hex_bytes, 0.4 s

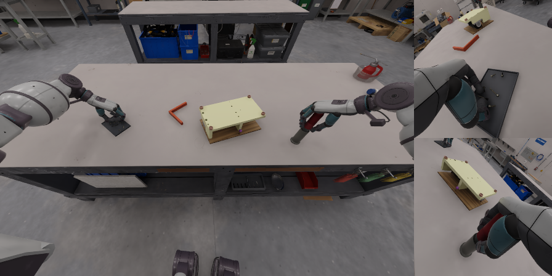R 468 479 418, -5 100 4, -70 -6 71, 24, tips 21 35 153, 34 79 155, 9 79 154. L -526 598 554, 3 99 -10, -99 1 -16, 5, tips 24 -40 133, 27 -76 135, 9 -54 93. Base. Head 8 54. Camera 600, 0 81 59, 100 0 0

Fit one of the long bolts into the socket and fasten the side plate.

800800800800800800ED68008008008008008008008008008028047F9800800800FFF8007AE7EC81585D802800800800800800800800800
